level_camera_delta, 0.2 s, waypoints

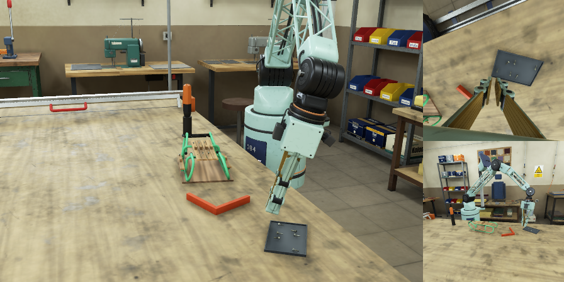R 167 485 1022, -25 97 6, -12 3 -99, 11. Base. Camera 547, 0 30 95, 100 -1 0

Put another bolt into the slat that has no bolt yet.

R504513493498495497500 B500500500
